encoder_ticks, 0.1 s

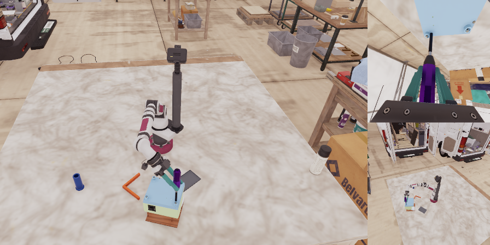R joints -31 43 52 22 83 -104, 410 437 322, -12 72 -69, -98 -17 -1, 30. Camera 1042 869 1292, -65 -43 -63, -57 82 3
1697,2542,2643,2296,2997,863,30

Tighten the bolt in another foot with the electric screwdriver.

1698,2535,2633,2287,3012,870,0
